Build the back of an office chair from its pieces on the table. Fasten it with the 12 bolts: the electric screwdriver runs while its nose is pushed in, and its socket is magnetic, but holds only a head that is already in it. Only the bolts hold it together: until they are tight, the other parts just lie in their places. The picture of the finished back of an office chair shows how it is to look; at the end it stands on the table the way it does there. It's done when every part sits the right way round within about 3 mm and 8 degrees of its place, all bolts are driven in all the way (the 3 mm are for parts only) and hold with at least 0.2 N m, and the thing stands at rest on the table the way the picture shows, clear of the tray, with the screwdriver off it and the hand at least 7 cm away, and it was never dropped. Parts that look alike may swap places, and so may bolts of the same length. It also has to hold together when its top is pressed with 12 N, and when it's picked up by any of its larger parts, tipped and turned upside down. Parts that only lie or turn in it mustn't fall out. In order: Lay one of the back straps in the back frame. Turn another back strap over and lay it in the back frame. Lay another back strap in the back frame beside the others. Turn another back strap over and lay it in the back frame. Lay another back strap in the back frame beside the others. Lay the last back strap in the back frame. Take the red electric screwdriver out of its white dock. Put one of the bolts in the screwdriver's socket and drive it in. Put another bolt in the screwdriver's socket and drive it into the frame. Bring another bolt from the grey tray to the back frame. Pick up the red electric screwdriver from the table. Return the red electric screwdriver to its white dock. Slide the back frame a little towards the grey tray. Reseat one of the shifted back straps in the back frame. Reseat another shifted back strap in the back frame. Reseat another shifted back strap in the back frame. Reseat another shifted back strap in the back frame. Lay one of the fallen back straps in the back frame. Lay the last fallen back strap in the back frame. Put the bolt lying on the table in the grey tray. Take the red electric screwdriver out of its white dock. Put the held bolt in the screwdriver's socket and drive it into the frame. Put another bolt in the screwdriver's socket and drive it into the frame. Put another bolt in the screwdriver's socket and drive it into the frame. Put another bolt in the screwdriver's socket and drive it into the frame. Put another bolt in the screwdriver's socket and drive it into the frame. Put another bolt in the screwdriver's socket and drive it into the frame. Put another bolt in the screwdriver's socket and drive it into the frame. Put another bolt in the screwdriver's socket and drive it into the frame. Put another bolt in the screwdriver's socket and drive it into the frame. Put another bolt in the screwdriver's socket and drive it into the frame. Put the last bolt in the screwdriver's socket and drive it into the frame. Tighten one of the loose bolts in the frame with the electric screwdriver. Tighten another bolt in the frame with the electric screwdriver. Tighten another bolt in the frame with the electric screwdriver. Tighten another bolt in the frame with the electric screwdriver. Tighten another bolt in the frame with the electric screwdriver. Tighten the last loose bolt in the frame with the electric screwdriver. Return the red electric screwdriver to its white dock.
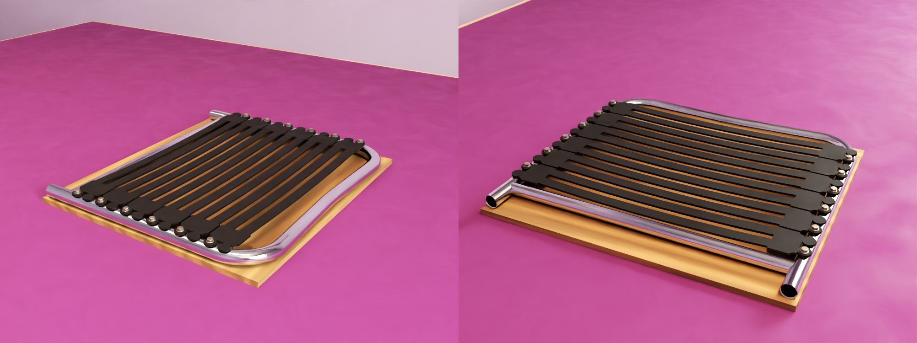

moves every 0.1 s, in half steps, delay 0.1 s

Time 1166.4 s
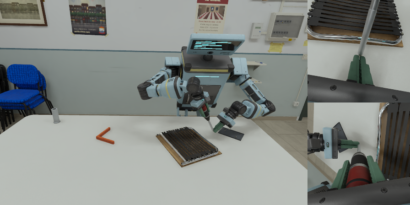C522 R586618490548587514427548452037e494592517 L605653497432571481473500596002e710630542

R496504498545582512500
R496502498545580512500
R496502500545580512500
R498502502537568509500
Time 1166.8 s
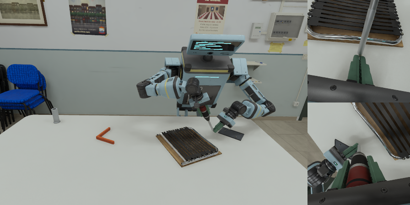C522 R584619490549586515413546519037e493590518 L605653497432571481473500596002e710631542

R500502502514530505500
R502500500498498500500
R504502500496492498500
hold
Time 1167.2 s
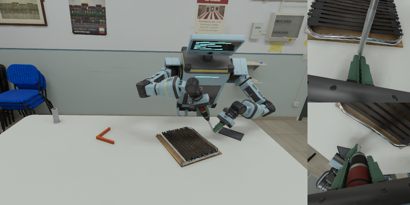C522 R584619490549586514417540540037e492589518 L605653497432571481473500596002e710631542

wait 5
R500498500
R498492500
R496488500
R494484498
